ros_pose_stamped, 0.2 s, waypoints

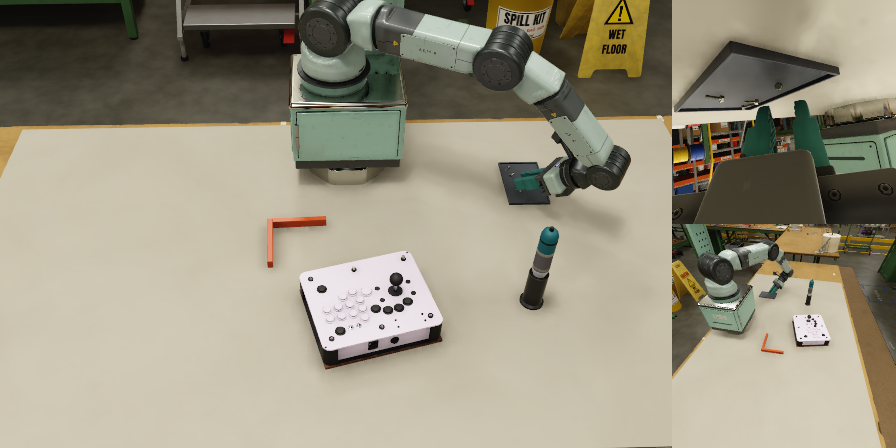R 135 408 40, -54 -57 -62, 72 -69 0, 20. Camera 1419 -57 1168, -71 2 -70, 2 100 0
pose: {position: {x: 0.1346, y: 0.4083, z: 0.0401}, orientation: {x: 0.828, y: 0.354, z: -0.400, w: 0.173}}
gripper: {position: 0.0201}

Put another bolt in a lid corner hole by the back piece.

pose: {position: {x: 0.1346, y: 0.4083, z: 0.0351}, orientation: {x: 0.827, y: 0.354, z: -0.400, w: 0.173}}
gripper: {position: 0.0151}
